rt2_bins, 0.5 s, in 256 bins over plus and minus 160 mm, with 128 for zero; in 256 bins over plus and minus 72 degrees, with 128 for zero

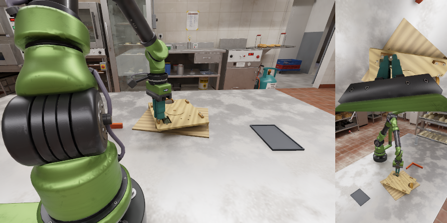R 343 -105 57, 0 0 -100, 85 53 0, 11. Camera -174 -122 314, 90 -2 -43, -3 -100 -1

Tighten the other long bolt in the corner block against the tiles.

0 130 131 128 128 128 202 225
